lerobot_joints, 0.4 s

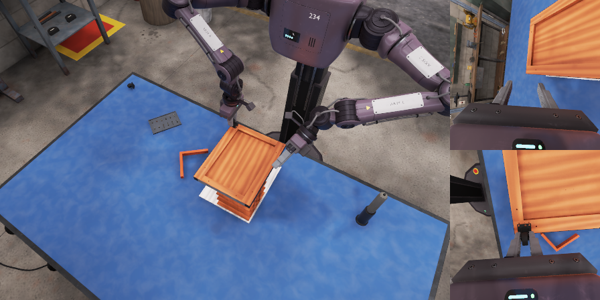R joints 104 34 -126 119 -60 -3 -102, 374 -140 206, 0 0 -100, 100 4 0, 17. L joints 68 68 -94 128 -17 -40 19, 510 135 293, 73 -31 -61, -65 -3 -76, 53. Torso joints 844. Base. Camera 1048 315 1186, -45 -34 -83, -55 83 -4
{"right_j1.pos": 104.0, "right_j2.pos": 34.2, "right_j3.pos": -126.3, "right_j4.pos": 119.3, "right_j5.pos": -59.8, "right_j6.pos": -3.1, "right_j7.pos": -102.0, "right_grip.pos": 15, "left_j1.pos": 68.3, "left_j2.pos": 68.3, "left_j3.pos": -94.3, "left_j4.pos": 128.0, "left_j5.pos": -16.9, "left_j6.pos": -39.7, "left_j7.pos": 18.9, "left_grip.pos": 48, "t1.pos": 843.9, "forward.pos": 0.0, "left.pos": 0.0, "turn_left.pos": 0.0}

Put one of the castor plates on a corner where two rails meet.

{"right_j1.pos": 103.4, "right_j2.pos": 34.0, "right_j3.pos": -126.6, "right_j4.pos": 118.8, "right_j5.pos": -59.4, "right_j6.pos": -3.6, "right_j7.pos": -102.3, "right_grip.pos": 0, "left_j1.pos": 68.3, "left_j2.pos": 68.3, "left_j3.pos": -94.3, "left_j4.pos": 128.0, "left_j5.pos": -17.0, "left_j6.pos": -39.6, "left_j7.pos": 19.0, "left_grip.pos": 48, "t1.pos": 843.9, "forward.pos": 0.0, "left.pos": 0.1, "turn_left.pos": 0.0}
